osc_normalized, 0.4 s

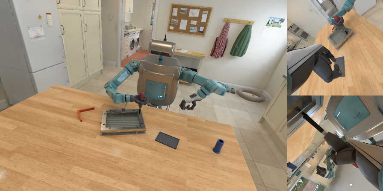R 492 -1 938, 25 97 0, -97 25 7, 0, tips 35 63 103, 20 36 69, 5 35 68. L 521 271 958, 0 1 -100, -34 94 0, 4, tips 18 -33 106, 18 -61 108, 7 -43 74. Base. Camera 1406 153 1501, -86 -18 -48, -26 96 10

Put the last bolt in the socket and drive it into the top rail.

[0.000, 0.003, -0.004, 0.000, 0.000, 0.000, 1.00, 0.000, 0.000, 0.000, 0.000, 0.000, 0.000, 0.000, 0.000, 0.000, 0.000, 0.000, 0.000, 0.000, 0.000, 0.000, 0.91, 0.000, 0.000, 0.000, 0.000, 0.000, 0.000, 0.000, 0.000, 0.000, 0.000, 0.000, 0.000]
